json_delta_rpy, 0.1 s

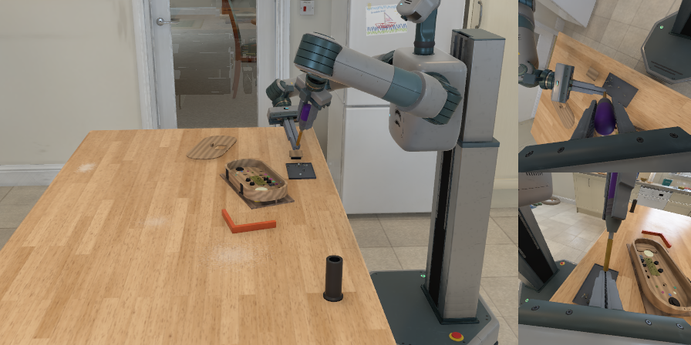R 445 -138 852, -20 78 -59, 97 25 0, 2. L 423 -67 962, 13 -49 -86, -57 68 -47, 34. Base. Camera 646 1947 1562, -3 -93 -36, -100 4 -1

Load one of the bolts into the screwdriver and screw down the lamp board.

{"left": {"position": {"x": 0.4, "y": -0.7, "z": 0.9}, "grip": 0.19}}
